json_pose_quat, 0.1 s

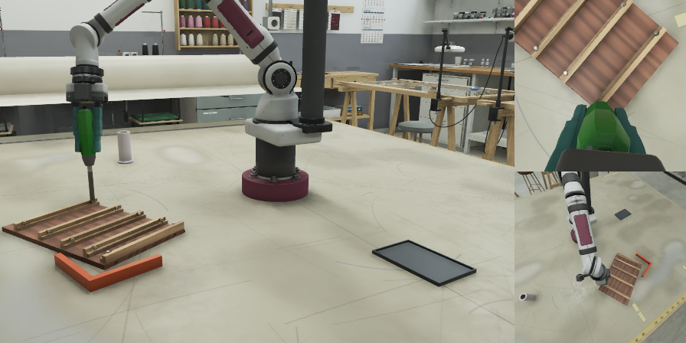R 440 -58 147, 10 23 -97, 91 -42 0, 29. Camera 574 1058 379, -43 -87 -26, -90 44 0
{"arm": {"position": [0.440, -0.058, 0.147], "rotation": [0.068, -0.836, -0.534, -0.105], "gripper": 0.029}}

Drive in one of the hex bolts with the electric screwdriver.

{"arm": {"position": [0.441, -0.057, 0.149], "rotation": [0.065, -0.837, -0.535, -0.100], "gripper": 0.000}}
